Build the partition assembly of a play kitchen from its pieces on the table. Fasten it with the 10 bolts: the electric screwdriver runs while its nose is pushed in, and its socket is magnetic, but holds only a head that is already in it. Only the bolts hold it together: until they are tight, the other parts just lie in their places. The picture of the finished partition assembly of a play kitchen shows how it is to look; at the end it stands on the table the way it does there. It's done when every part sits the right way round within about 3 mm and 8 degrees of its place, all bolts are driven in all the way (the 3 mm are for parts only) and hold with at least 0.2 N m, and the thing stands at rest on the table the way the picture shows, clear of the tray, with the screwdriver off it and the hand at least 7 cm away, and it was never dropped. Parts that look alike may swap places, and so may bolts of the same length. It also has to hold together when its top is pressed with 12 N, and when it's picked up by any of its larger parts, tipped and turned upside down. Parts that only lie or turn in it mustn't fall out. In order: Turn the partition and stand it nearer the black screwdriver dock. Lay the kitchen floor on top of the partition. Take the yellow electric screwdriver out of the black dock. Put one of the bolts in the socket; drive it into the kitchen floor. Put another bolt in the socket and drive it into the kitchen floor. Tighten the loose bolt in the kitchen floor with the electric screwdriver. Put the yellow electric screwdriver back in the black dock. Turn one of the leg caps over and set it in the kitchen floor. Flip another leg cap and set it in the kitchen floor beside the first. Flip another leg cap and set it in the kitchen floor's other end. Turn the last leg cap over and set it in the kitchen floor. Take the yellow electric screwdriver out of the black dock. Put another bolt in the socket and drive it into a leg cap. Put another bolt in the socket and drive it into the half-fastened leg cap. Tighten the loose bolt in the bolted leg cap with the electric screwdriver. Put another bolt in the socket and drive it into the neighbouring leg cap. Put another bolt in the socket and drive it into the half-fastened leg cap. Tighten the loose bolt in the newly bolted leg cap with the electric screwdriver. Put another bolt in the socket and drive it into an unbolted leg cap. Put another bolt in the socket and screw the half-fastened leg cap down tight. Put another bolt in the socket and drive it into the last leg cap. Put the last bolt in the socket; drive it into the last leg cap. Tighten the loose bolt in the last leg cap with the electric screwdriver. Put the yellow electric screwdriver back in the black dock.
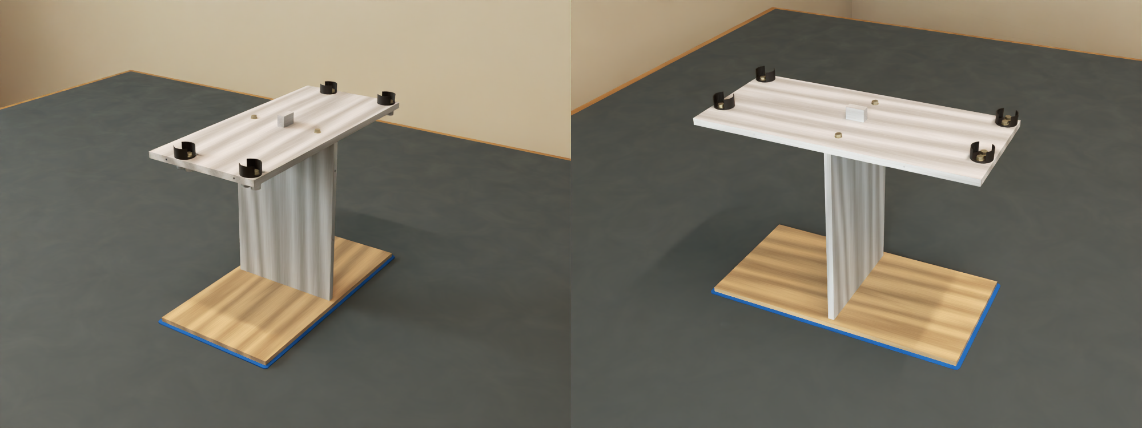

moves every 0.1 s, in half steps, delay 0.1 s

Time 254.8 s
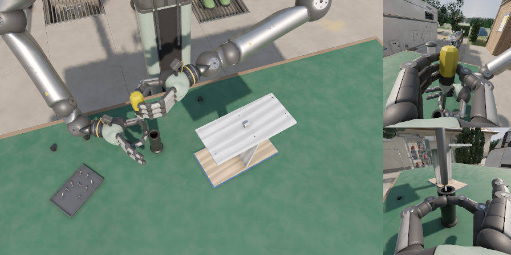C561 R467694351599500486486500401000t500492628i523588640m500505629r477588640e374626406 L468649352420501440440499580027t500524645i523479647m500479646r477479646e591625427

Ri500499500
hold
hold
hold
hold
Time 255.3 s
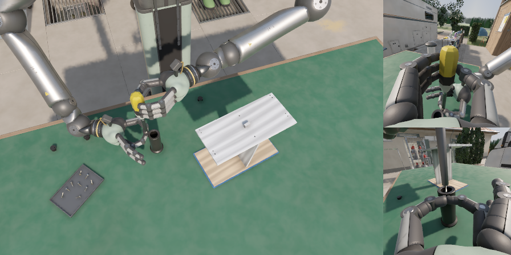C561 R467694351599500486486500401000t500492628i523588639m500504630r477588639e373626406 L468650352420501440440499580027t500524645i523479647m500479646r477479646e591625427

hold
L502494505
L502492505
R501488503
R501498503
hold
